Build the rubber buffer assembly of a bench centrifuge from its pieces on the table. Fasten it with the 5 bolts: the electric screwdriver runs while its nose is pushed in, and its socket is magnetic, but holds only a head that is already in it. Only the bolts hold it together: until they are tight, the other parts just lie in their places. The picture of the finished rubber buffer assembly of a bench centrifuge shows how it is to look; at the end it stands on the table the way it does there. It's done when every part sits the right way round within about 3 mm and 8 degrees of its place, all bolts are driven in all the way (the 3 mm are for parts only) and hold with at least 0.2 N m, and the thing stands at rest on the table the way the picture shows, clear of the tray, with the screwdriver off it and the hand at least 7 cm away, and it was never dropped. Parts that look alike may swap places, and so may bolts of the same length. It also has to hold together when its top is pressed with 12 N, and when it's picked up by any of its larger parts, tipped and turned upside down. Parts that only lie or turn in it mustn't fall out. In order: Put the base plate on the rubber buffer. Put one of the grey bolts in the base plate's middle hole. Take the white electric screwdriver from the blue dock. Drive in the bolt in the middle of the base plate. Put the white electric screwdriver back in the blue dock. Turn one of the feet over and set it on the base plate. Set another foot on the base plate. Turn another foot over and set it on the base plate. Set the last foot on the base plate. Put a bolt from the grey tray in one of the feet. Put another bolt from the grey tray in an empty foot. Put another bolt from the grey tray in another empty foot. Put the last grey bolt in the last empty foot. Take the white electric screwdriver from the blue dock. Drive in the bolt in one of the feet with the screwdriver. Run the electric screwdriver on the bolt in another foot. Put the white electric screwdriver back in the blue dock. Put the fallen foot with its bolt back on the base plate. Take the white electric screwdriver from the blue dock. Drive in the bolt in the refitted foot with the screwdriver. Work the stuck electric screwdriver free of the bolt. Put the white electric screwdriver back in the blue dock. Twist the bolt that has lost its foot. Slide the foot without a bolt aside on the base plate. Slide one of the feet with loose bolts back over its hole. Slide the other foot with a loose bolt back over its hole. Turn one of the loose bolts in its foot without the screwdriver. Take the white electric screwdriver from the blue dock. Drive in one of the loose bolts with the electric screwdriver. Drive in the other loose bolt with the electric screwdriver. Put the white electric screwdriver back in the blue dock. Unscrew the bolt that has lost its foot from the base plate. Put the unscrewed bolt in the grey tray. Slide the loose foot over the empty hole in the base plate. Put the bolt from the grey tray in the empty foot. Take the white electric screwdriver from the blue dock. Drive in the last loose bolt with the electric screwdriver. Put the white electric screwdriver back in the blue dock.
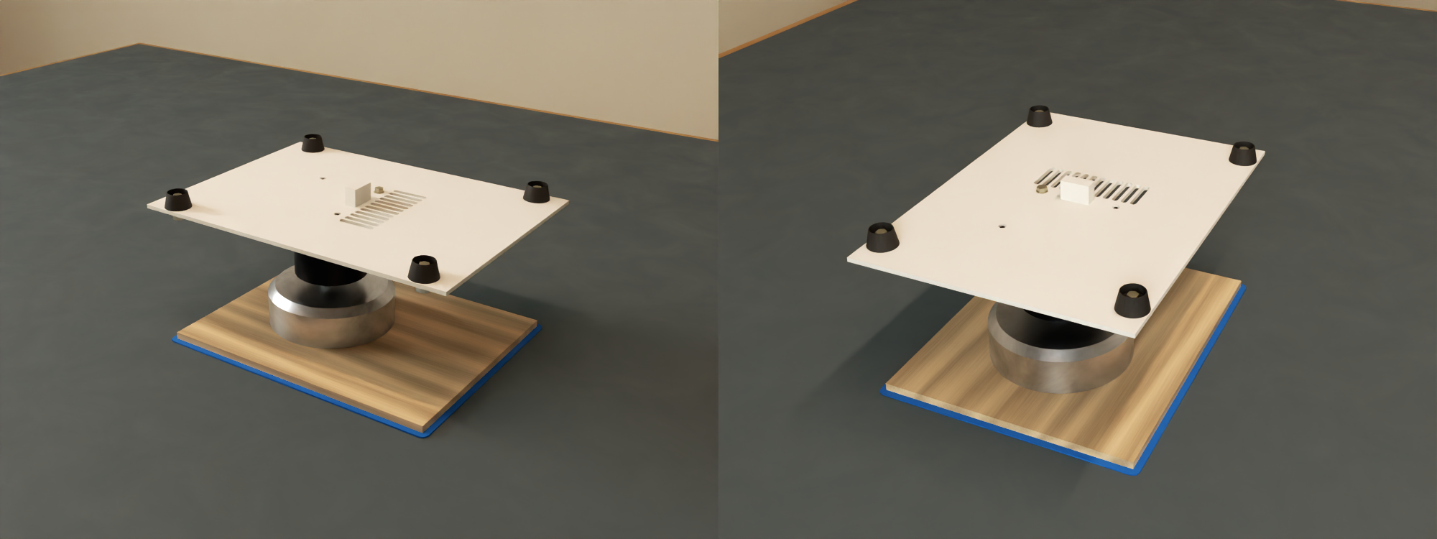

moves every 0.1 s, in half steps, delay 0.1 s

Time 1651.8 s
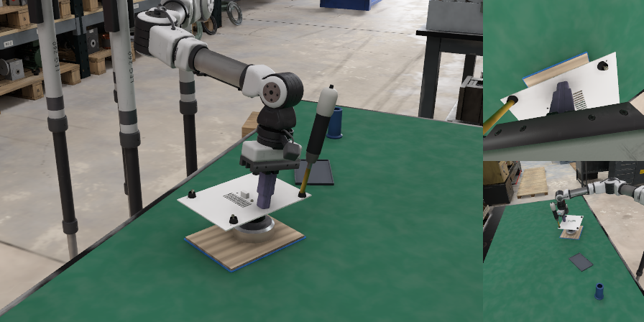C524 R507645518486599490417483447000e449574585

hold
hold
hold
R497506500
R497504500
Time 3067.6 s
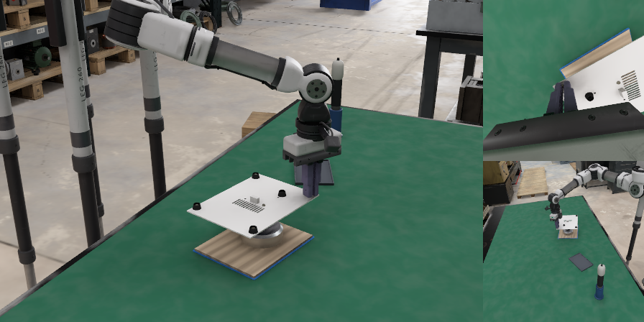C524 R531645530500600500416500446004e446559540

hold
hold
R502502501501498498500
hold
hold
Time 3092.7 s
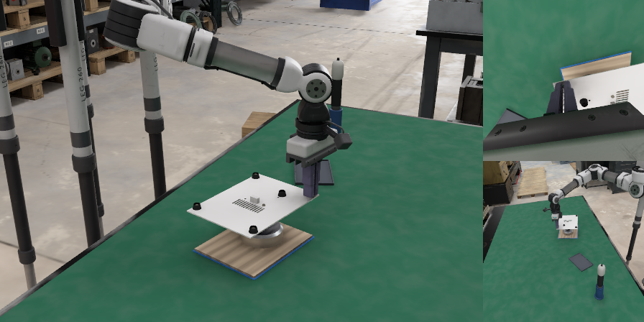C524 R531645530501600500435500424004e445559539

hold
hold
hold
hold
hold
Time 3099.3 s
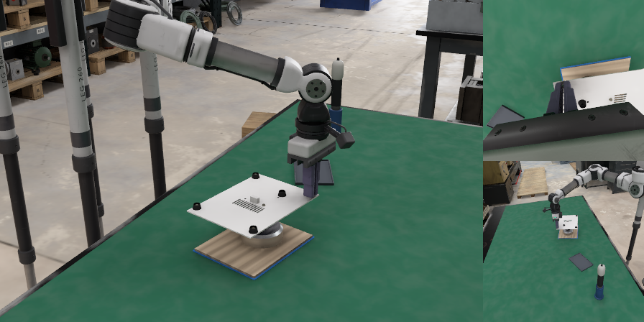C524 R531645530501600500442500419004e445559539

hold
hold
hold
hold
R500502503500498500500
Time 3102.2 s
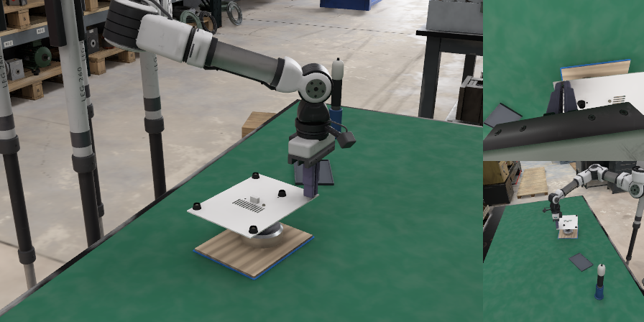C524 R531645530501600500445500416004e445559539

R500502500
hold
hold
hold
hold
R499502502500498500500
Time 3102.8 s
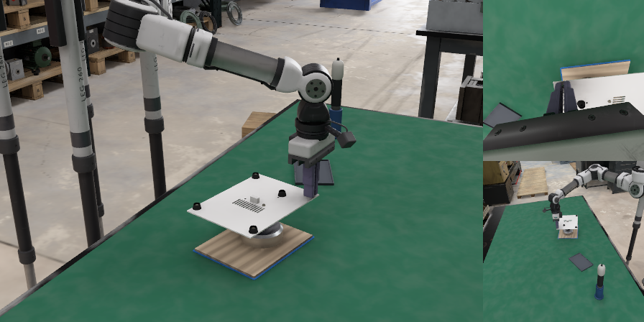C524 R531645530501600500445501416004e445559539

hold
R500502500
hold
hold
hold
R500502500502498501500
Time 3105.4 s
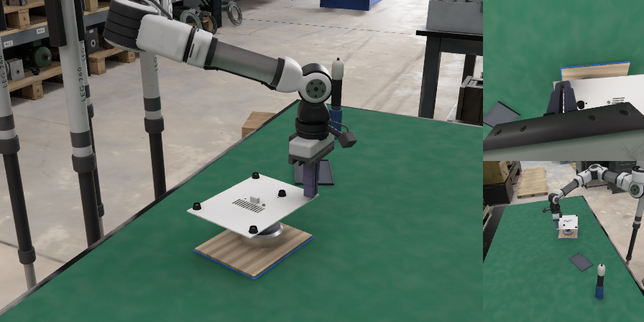C524 R531645530501600500448500415004e445560539

hold
R499502502
hold
hold
R499502502500498500500
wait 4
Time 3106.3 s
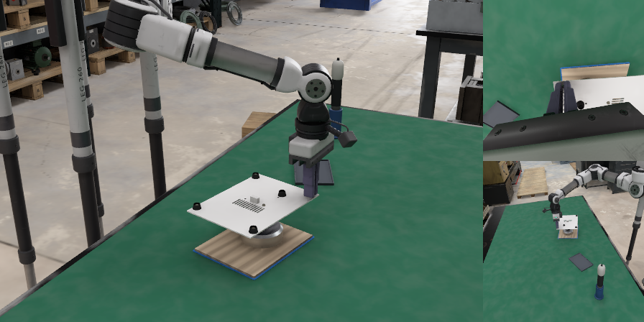C524 R531645530501600500449500414004e445559539

R500502500502498501500
hold
hold
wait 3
R500502500500498500500
hold
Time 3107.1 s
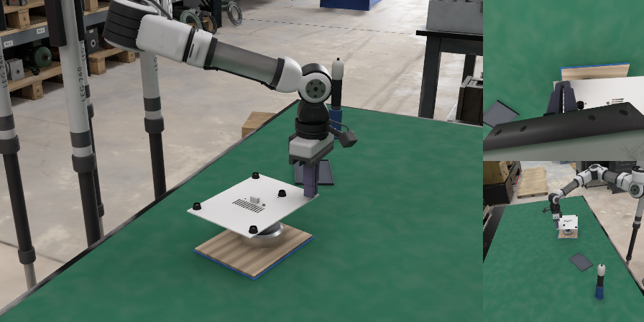C524 R531645530501600500450501414004e445560539

hold
hold
R500500500
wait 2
R500500500500498500500
hold
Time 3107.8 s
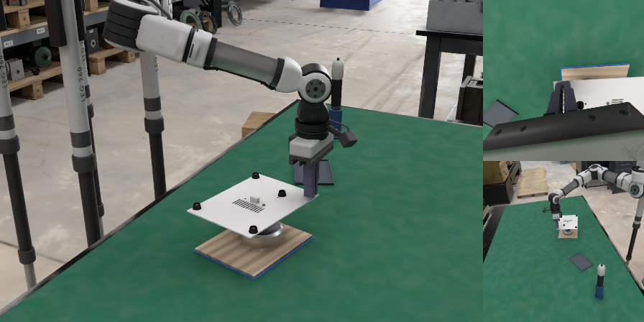C524 R531645530501600500450501413004e445560539

R502502501
R500502500
hold
R500502500502498501500
hold
hold
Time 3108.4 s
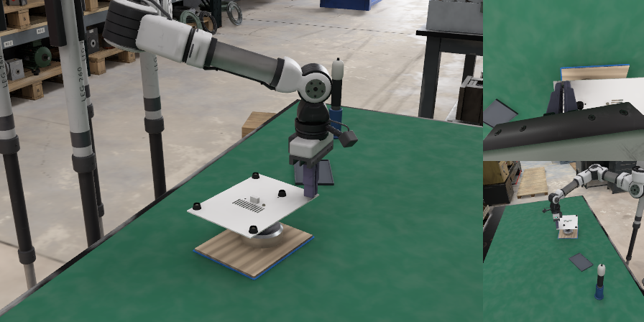C524 R531645530501600500451501413004e445560539

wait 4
R500502500500498500500
hold
hold
hold
R499502502
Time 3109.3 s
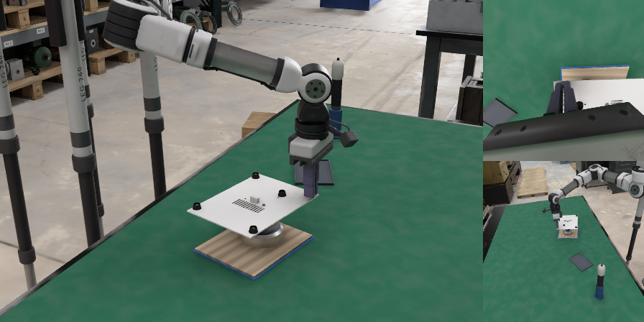C524 R531645530501600500452501412004e445560539

R500502500
R500502500500498500500
hold
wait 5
R500502500499498502500
hold
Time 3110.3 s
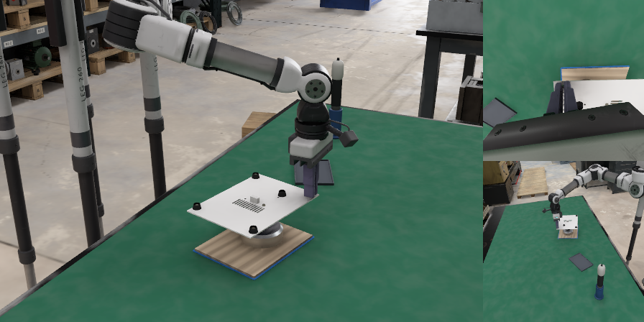C524 R531645530501600500453501412004e445560539

hold
hold
hold
R500502500502498501500
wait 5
R499500502500498500500
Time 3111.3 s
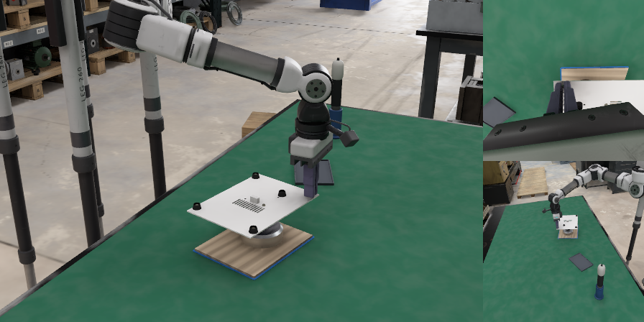C524 R531645530501600500454500411004e445560539

hold
hold
hold
hold
hold
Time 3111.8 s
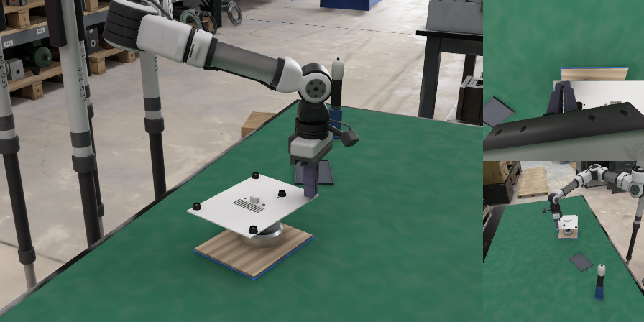C524 R531645530501600500455500411004e445560539

hold
R502502501502498501500
hold
R502500501
hold
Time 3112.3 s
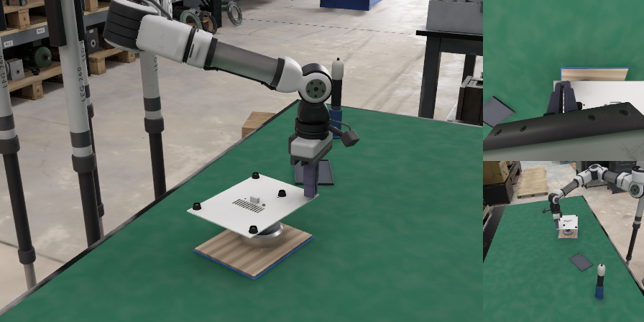C524 R531645530501600500456501410004e445560539

hold
R502500501500498500500
hold
hold
hold
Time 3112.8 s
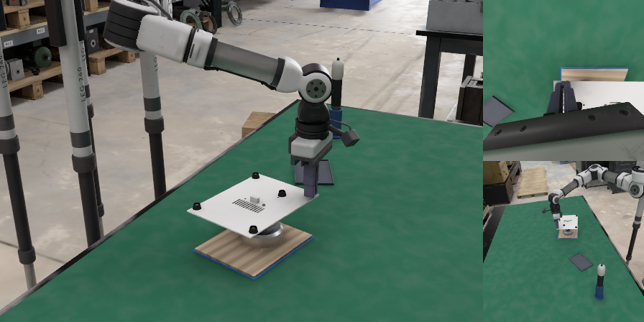C524 R531645530501600500456500410004e445560539

hold
hold
hold
hold
hold
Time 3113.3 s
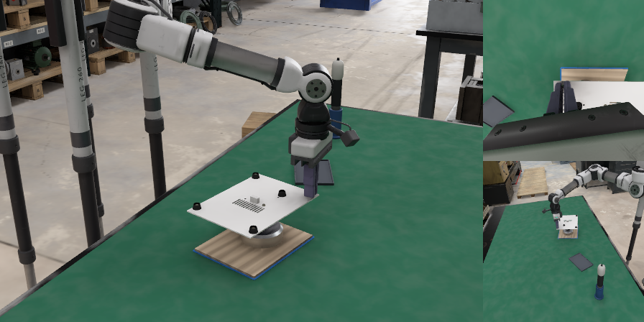C524 R531645530501600500457500410004e445560539

hold
R501502498
hold
R500502500
R500502500500498500500
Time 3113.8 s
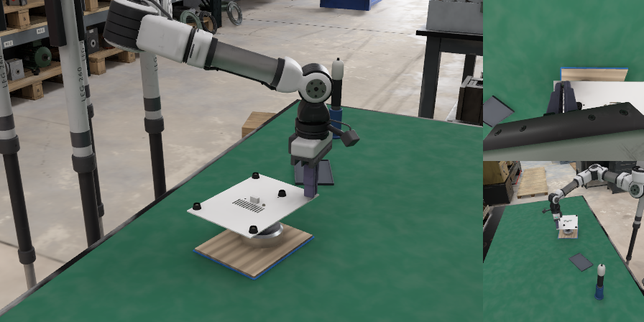C524 R531645530501600500457500410004e445560539

hold
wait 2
R502502501
hold
R502500501500498500500
hold
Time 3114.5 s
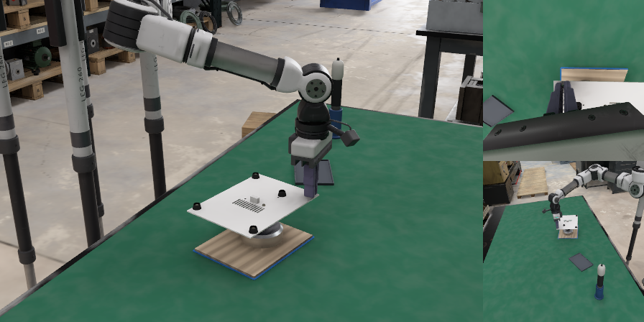C524 R531645530501600500458500409004e445560539

hold
hold
R500502500
hold
hold
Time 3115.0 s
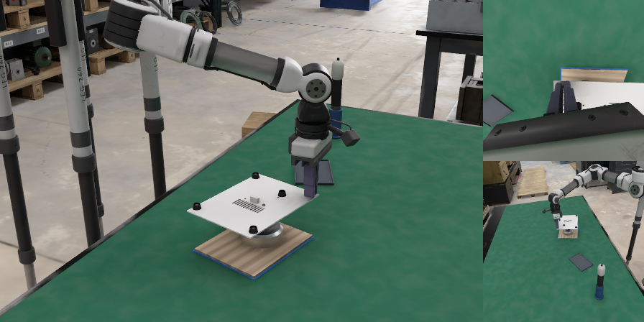C524 R531645530501600500458500409004e445560539

R500502500500498500500
hold
hold
hold
hold
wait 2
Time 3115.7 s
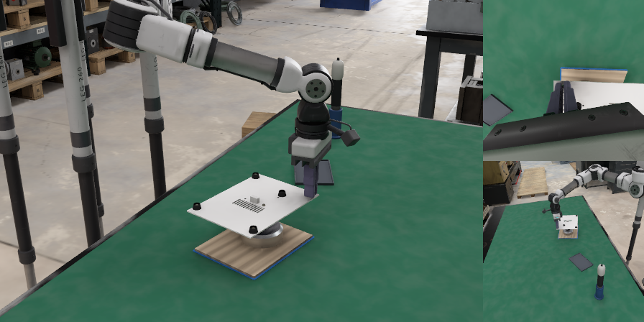C524 R531645530501600500459500409004e445560539

R500502500500498500500
hold
R501502498
hold
hold
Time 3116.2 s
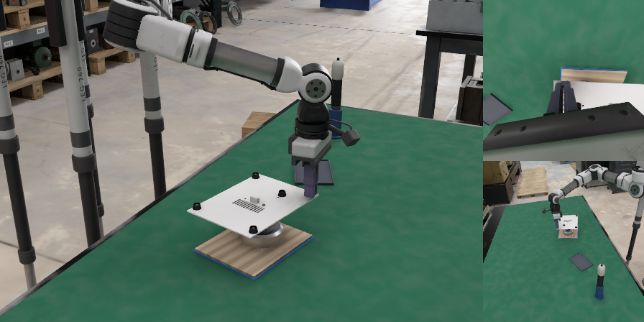C524 R531645530501600500460500408004e445560539

R502502501
R502502501500498500500
hold
hold
hold
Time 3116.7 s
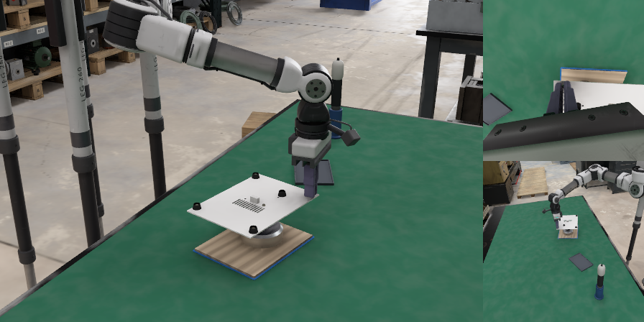C524 R531645530501600500461500408004e445560539

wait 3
R502502501502498501500
hold
R503502500
hold
R502502501
R502502501500498500500
hold
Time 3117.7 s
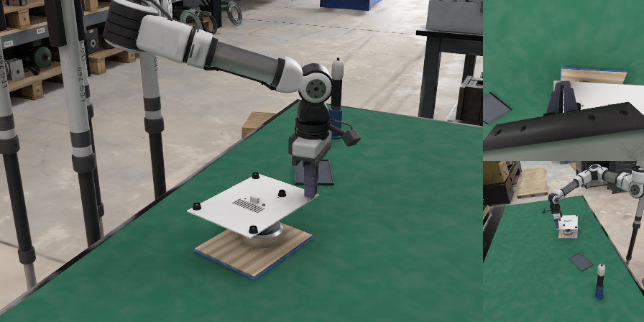C524 R531645530501600500462500408004e445560539

hold
R500500500
hold
hold
hold
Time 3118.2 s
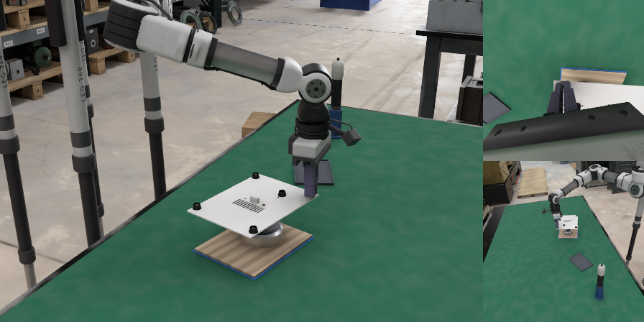C524 R531645530501600500462500407004e445560539

hold
R500500500500498500500
hold
hold
hold
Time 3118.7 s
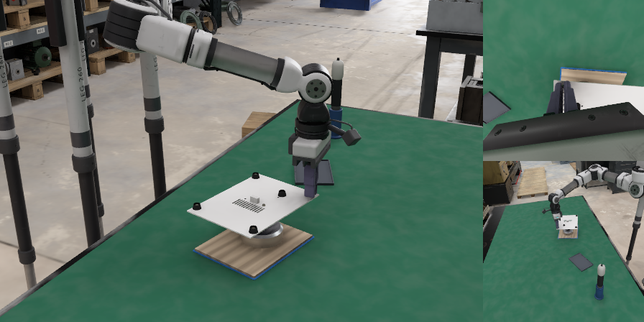C524 R531644530501600500463501407004e445560539

hold
hold
R500502500500498500500
hold
hold
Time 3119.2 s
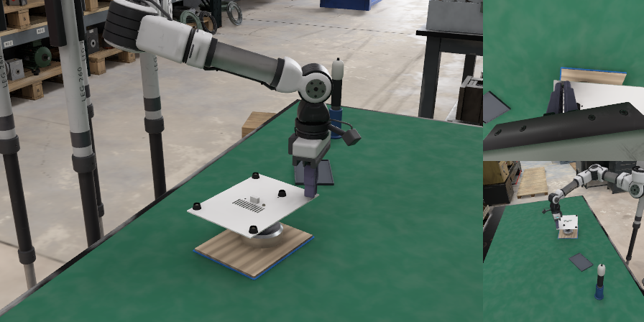C524 R531645530501600500464501407004e445560539

R499502502
hold
R499500502
hold
hold
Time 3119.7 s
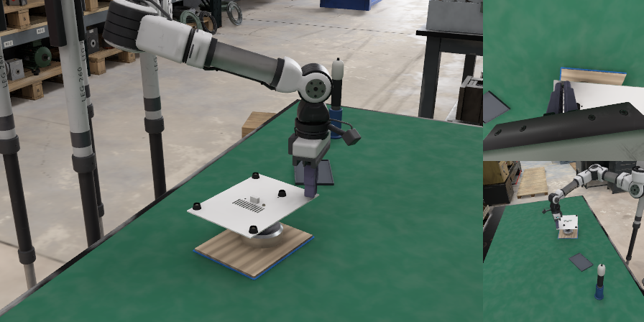C524 R531644530501600500464500407004e445560539

R499500502500498500500
R497502500
hold
R500502500
hold
hold
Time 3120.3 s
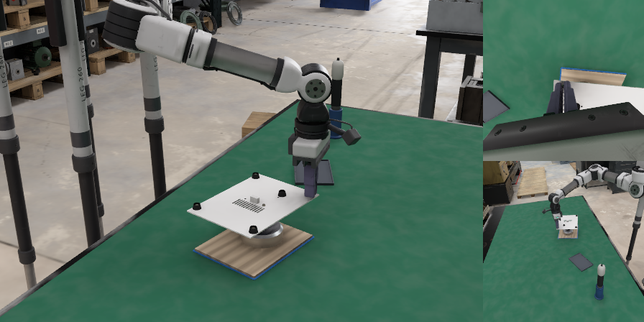C524 R531644530501600500465500406004e445560539

R500502500502498501500
hold
hold
hold
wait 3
R501502498499498502500
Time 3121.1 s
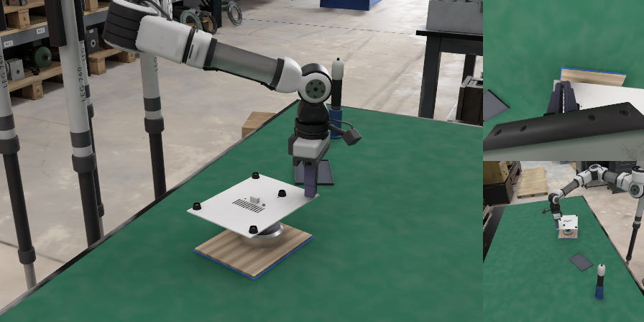C524 R531645530501600501466501406004e445560539

hold
R500502500
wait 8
R498502499
hold
hold
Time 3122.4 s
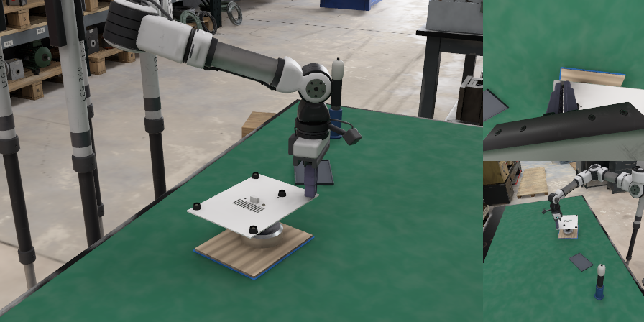C524 R531645530501600500467500406004e445560539

R500502500500498500500
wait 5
R502502501
hold
R502500501500498500500
hold
R500500500
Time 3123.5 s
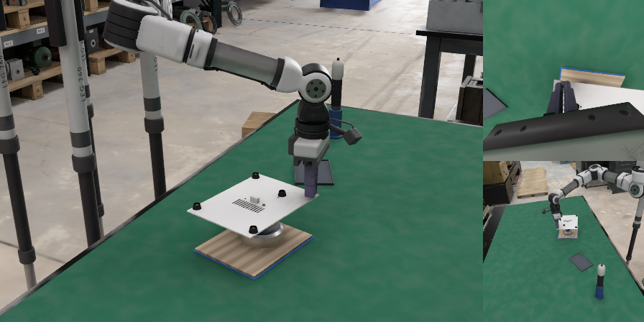C524 R531645530501600500468500405004e445560539

hold
hold
hold
hold
R500500500500498500500
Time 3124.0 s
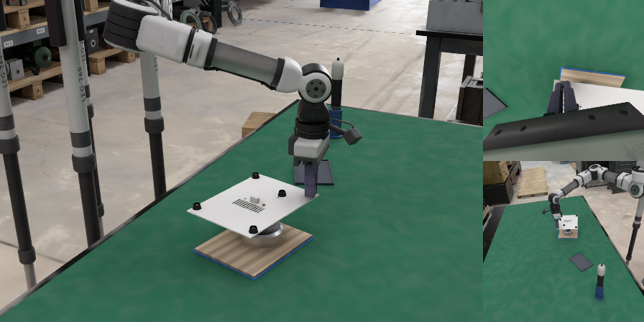C524 R531644530501600500468500405004e445560539

Re498508499
hold
hold
hold
hold
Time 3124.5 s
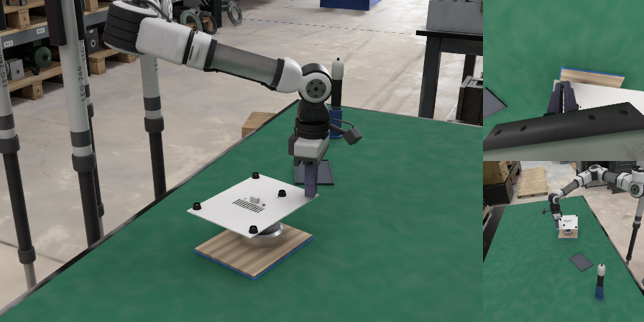C524 R531644530501600500469500405004e445561539

R500502500500498500500
hold
hold
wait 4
R500502500500498500500
hold
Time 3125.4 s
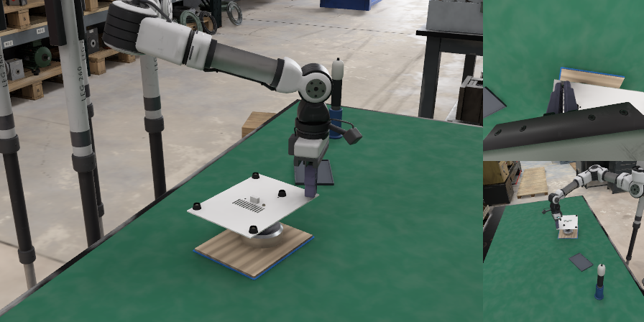C524 R531644530501600500470500405004e445561539

hold
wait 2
R500502503
hold
R500502500502498501500
hold
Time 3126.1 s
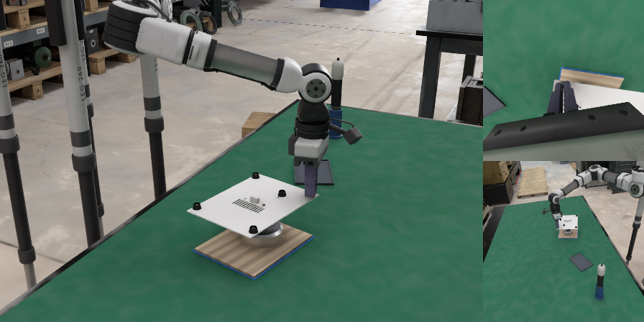C524 R531645530501600500471500404004e445561539

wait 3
R500502500500498500500
hold
hold
R500500500
hold
hold
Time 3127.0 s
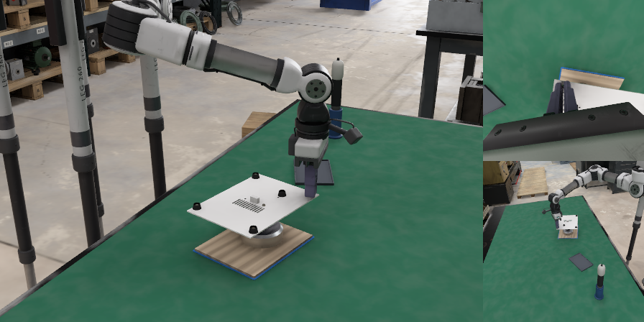C524 R531645530501600500472501404004e444561539

R502500501500498500500
hold
hold
R502502501
hold
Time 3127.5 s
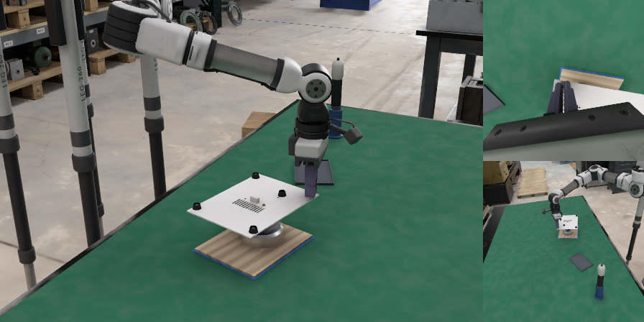C524 R531645530501600500473500404004e445561539

hold
R500502500500498500500
hold
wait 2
R500500500
hold
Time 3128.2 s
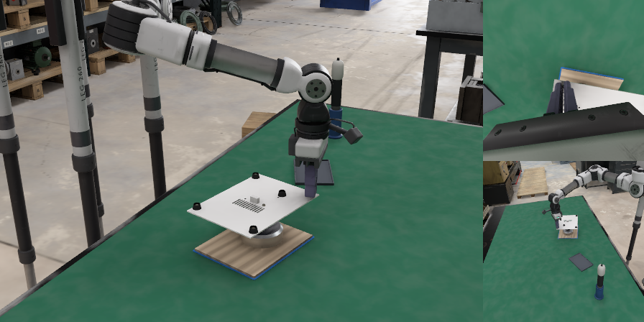C524 R531645530501600500474500403004e445561539

hold
R500500500500498500500
hold
hold
R500502500
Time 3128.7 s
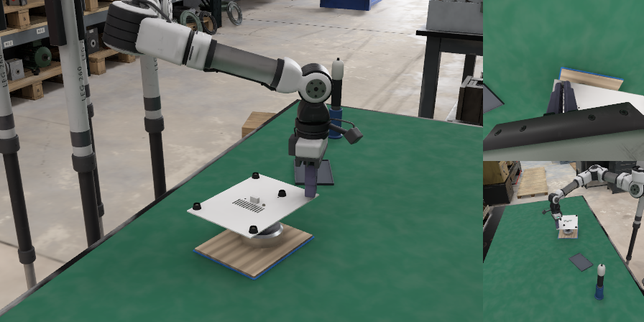C524 R531644530501600500475500403004e444561539

hold
hold
hold
R500502500500498500500
hold
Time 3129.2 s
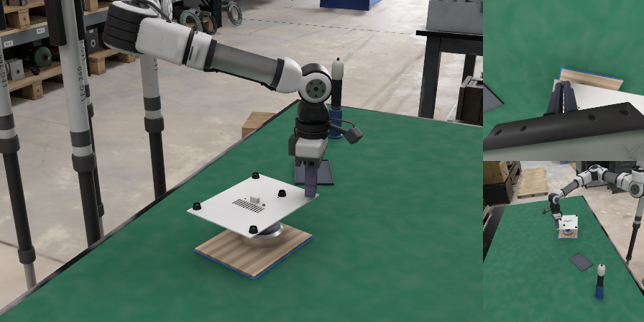C524 R531644530501600500475500403004e444561539

hold
hold
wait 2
R500502500500498500500
hold
hold
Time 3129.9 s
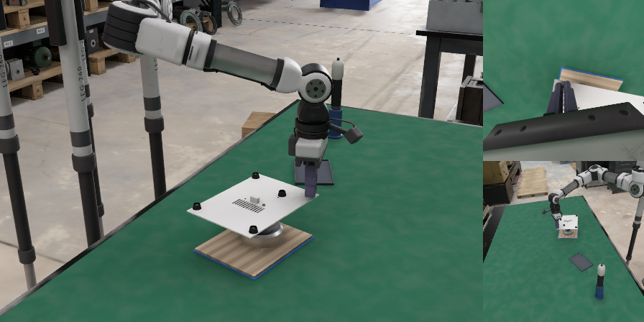C524 R531645530501600500476500403004e444561539

hold
hold
hold
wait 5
R501502498
hold
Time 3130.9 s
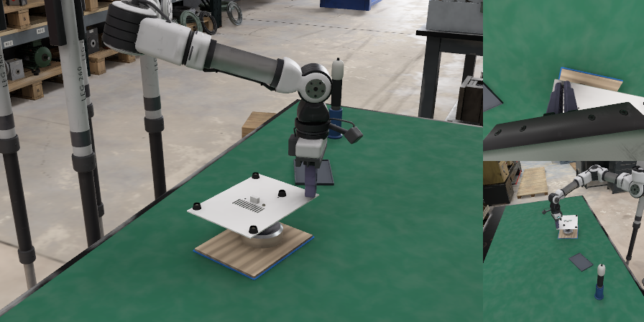C524 R531645530501600500476500403004e444561539

hold
R501502498500498500500
hold
hold
R500500500
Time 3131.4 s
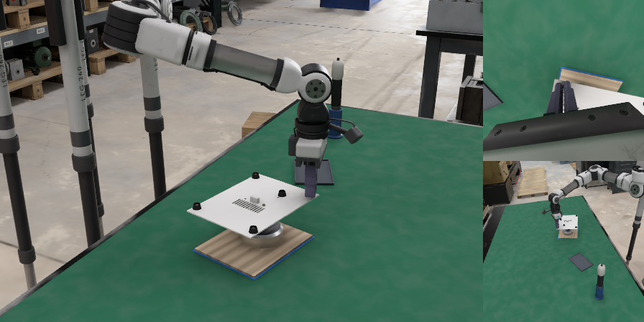C524 R531645530501600500477501403004e444561539

hold
R498500499
R498500499500498500500
hold
hold
hold
